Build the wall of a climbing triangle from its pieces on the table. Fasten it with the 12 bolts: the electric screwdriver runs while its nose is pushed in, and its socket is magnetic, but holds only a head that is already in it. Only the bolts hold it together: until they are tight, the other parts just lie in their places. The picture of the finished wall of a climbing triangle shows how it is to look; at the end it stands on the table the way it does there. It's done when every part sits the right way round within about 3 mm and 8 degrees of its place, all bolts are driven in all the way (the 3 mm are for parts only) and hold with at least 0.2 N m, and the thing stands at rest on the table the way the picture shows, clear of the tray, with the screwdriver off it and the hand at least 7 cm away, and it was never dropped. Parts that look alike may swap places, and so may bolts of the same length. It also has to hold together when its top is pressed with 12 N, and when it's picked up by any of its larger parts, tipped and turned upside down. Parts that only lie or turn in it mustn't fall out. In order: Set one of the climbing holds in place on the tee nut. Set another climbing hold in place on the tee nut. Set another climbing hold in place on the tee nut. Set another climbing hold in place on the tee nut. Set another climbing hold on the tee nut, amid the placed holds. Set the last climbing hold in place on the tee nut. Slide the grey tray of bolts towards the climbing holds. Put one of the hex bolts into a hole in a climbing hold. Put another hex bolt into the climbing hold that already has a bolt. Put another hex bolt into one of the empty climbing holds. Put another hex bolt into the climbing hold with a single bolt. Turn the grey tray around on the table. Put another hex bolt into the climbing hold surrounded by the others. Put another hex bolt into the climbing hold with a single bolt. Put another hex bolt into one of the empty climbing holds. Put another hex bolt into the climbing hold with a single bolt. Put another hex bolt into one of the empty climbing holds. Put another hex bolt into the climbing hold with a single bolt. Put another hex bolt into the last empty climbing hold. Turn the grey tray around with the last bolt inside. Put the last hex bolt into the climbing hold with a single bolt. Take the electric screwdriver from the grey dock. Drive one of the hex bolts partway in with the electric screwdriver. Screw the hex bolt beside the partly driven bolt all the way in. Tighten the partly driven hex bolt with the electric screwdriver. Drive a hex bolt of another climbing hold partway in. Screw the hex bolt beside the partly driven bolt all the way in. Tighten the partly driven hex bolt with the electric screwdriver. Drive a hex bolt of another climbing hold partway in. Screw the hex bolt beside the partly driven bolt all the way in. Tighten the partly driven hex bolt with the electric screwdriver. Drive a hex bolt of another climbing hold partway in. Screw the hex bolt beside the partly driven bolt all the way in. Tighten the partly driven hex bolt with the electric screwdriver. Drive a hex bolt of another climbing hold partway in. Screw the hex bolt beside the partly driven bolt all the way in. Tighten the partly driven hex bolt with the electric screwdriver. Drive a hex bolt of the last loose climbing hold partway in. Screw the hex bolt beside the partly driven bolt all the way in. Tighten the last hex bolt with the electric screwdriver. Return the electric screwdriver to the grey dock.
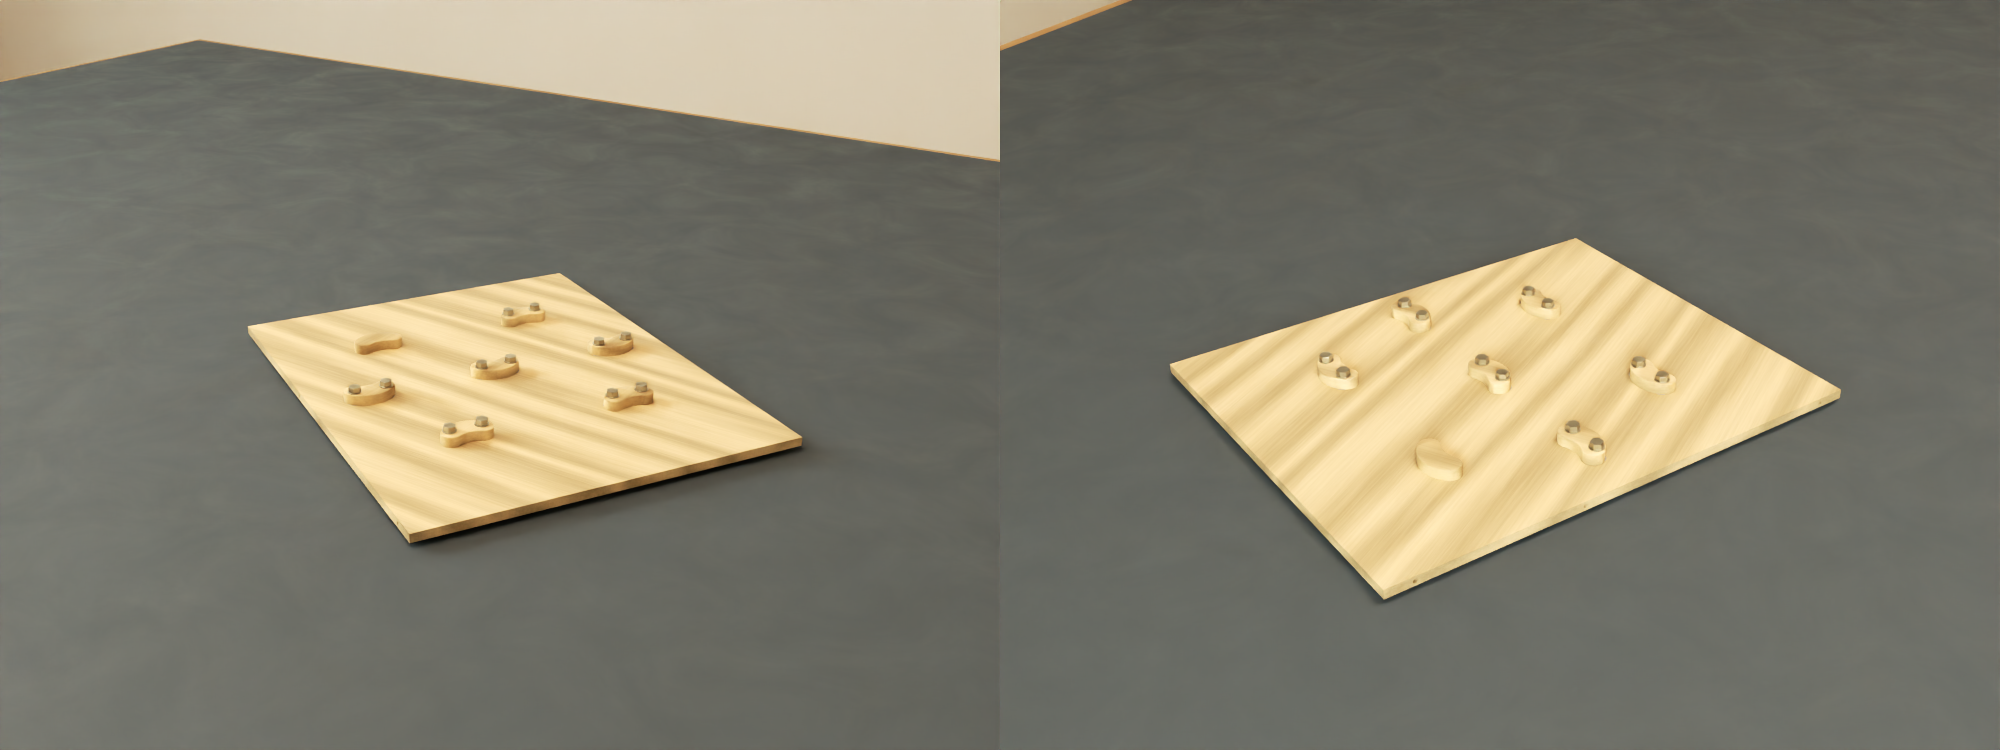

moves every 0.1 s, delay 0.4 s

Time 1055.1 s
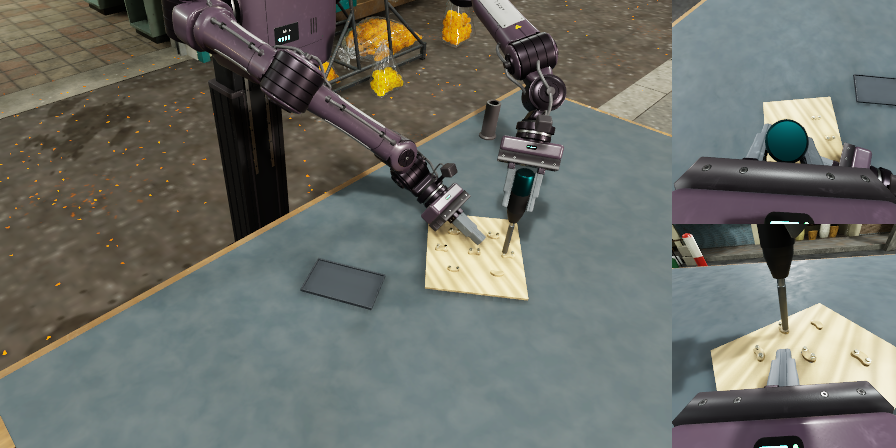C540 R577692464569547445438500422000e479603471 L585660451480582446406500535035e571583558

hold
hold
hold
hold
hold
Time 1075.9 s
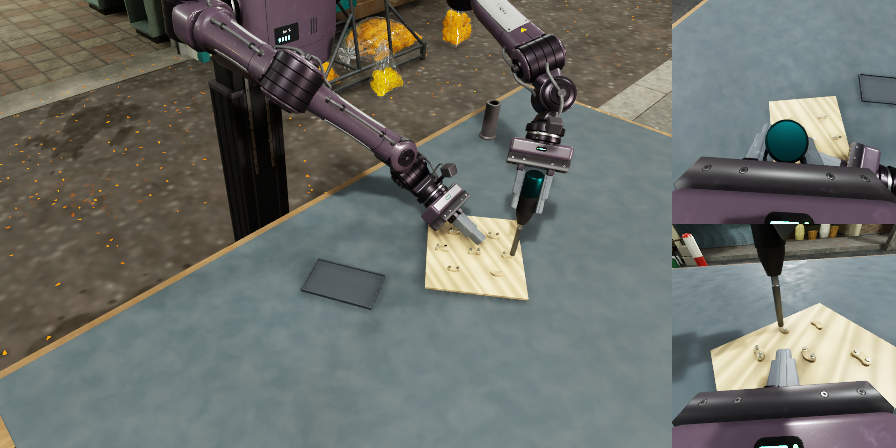C540 R577692464569547445438500422000e479603471 L589660450480582446406499535035e569584555

L500489501
L498488501
L494494502
L491498502
L490499502
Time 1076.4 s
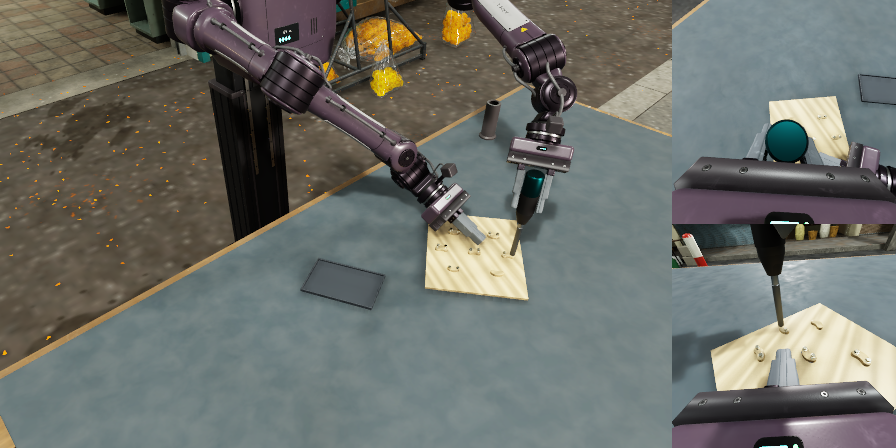C540 R577692464569547445438500422000e478603471 L589659450479582446406499535035e569584556

L491500501
L494501501
L497502501
L498502501
hold
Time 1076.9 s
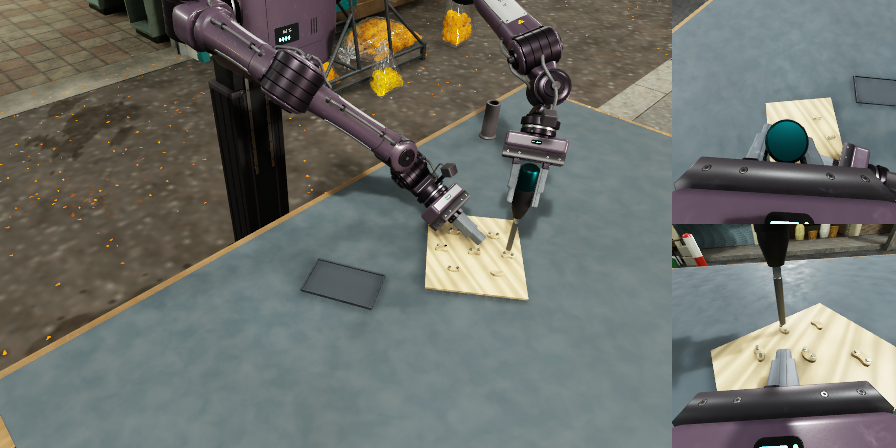C540 R577692464569547445438500422000e479603471 L586657451480582446406500535035e570582558

L499501500
L499501500
L499501501
L499501501
L499501501
